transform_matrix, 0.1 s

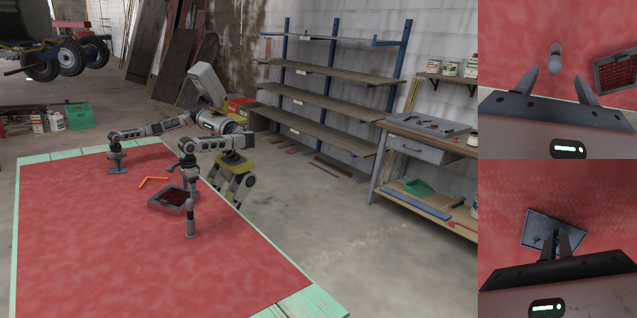R 542 -381 16, -1 0 -100, -99 -17 1, 8. L 494 451 225, 0 0 -100, -10 -99 0, 70. Base. Camera 1048 1488 894, -57 -72 -40, -79 61 3
right matrix: 0.172 -0.985 -0.008 0.542 -0.985 -0.172 -0.002 -0.381 0.000 0.008 -1.000 0.016; gripper: 0.008
left matrix: 0.995 -0.100 -0.003 0.494 -0.100 -0.995 -0.002 0.451 -0.002 0.002 -1.000 0.225; gripper: 0.070
base: 0.000 0.000 0.000

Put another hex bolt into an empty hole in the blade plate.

right matrix: 0.181 -0.984 -0.005 0.541 -0.984 -0.181 0.001 -0.379 -0.002 0.005 -1.000 0.036; gripper: 0.000
left matrix: 0.995 -0.100 -0.002 0.493 -0.100 -0.995 -0.002 0.451 -0.002 0.002 -1.000 0.225
